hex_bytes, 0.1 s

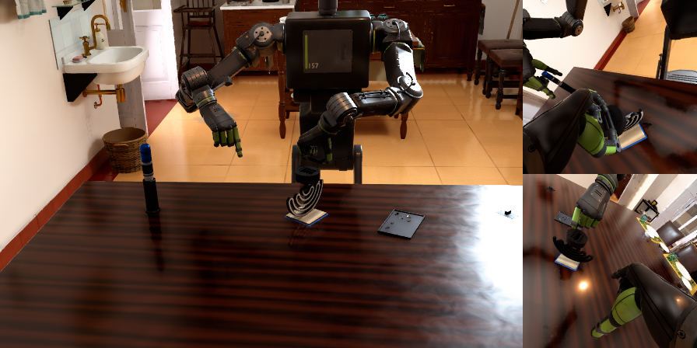R -120 611 1593, 5 100 4, 64 0 -77, 71, tips 15 -13 123, 15 103 124, 6 44 74, -10 41 66, -21 39 59. L 137 653 1561, 5 100 6, 76 0 -65, 19, tips 17 -24 106, 17 -71 107, 7 -44 66, -10 -41 60, -21 -41 54. Base. Camera 828, -1 40 92, 100 4 0

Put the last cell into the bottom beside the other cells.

80080080080080080041A8008008008008008008008008008008008008008008007CB7B78177DB7FF800F47800800800800800800800800800800800800800800800800800800
